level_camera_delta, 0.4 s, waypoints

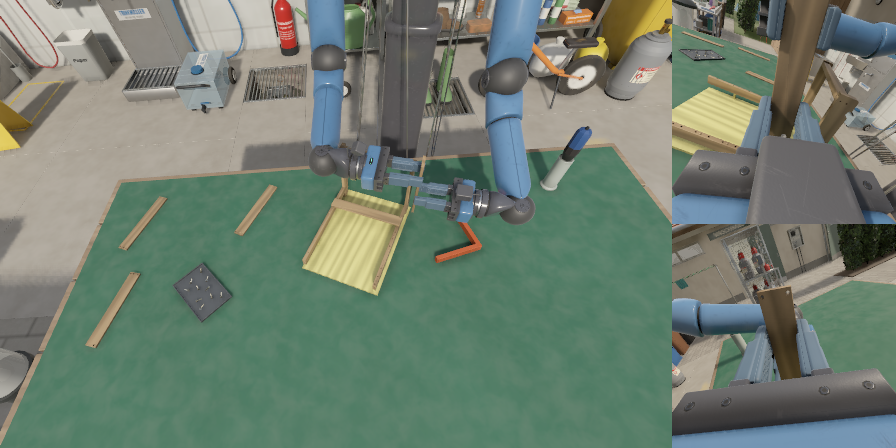R 151 550 519, 97 0 -26, -25 17 -95, 30. L 168 632 529, -97 0 26, 25 -17 95, 29. Base. Camera 802, -5 81 58, 100 6 0

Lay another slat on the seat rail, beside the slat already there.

R500499500500500500470 L500500500500500500515 B500500500
